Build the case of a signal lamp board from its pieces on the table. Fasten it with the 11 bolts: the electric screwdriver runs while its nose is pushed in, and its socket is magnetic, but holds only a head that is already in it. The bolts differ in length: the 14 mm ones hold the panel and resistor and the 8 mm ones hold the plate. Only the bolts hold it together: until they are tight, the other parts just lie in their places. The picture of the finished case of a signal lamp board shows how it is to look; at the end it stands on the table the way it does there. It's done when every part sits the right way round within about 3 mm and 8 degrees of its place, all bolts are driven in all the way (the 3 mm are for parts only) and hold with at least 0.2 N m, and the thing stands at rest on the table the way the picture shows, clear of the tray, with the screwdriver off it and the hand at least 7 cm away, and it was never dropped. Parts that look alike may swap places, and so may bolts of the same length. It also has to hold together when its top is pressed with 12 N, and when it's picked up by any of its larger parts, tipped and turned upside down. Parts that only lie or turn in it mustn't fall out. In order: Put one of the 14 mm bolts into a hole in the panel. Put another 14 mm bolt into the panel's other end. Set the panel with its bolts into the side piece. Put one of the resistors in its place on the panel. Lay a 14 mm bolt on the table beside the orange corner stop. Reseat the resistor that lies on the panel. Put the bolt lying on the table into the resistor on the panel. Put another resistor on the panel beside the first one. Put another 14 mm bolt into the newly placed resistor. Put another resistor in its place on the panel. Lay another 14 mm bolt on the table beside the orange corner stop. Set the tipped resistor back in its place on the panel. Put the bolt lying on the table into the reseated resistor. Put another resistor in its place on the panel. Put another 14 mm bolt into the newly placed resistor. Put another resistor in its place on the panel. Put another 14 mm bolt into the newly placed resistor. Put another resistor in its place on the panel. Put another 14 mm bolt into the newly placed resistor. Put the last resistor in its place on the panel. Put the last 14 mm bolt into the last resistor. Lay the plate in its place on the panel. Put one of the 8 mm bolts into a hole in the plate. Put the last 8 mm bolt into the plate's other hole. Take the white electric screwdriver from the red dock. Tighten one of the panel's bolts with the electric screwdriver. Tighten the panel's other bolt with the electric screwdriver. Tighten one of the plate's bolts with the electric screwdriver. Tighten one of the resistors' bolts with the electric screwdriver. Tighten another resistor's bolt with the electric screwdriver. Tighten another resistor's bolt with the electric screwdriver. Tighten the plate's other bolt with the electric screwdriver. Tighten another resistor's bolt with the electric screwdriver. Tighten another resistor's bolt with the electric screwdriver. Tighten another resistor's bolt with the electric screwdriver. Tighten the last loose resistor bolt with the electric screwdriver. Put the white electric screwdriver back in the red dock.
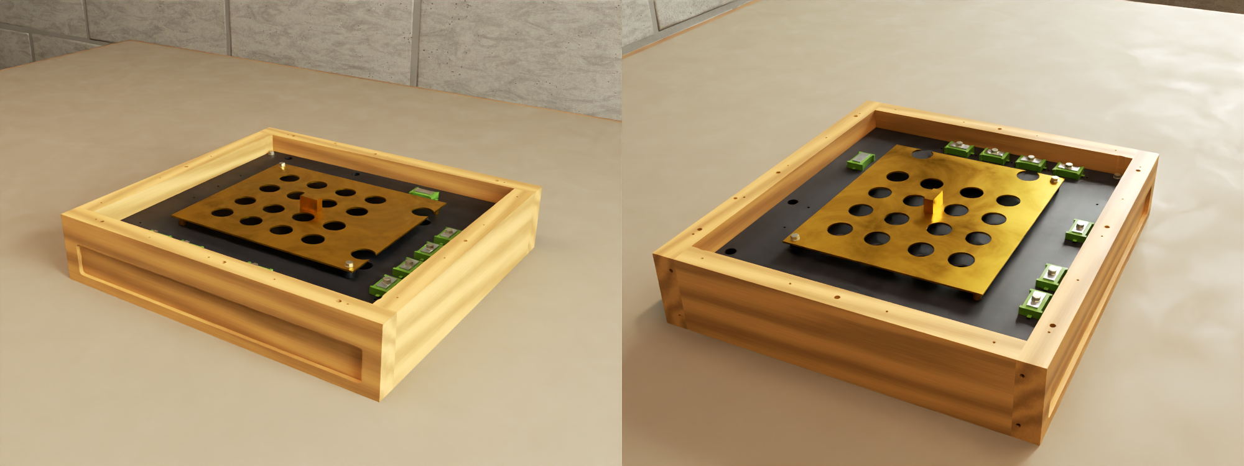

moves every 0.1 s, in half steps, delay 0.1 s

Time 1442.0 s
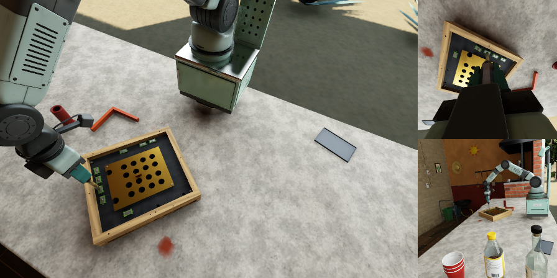C557 R427620295500600500412500547029e466516350

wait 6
R500504500
R500506500
R500508500
R500508500
R500508500
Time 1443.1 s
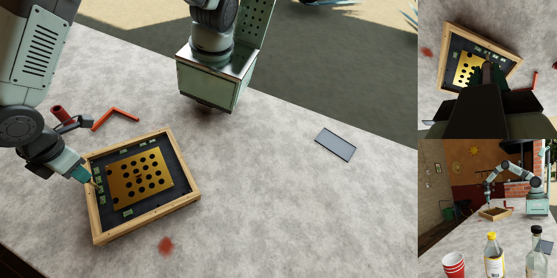C557 R427620295500600500412500547029e466516350

hold
R500508500
hold
R500508500
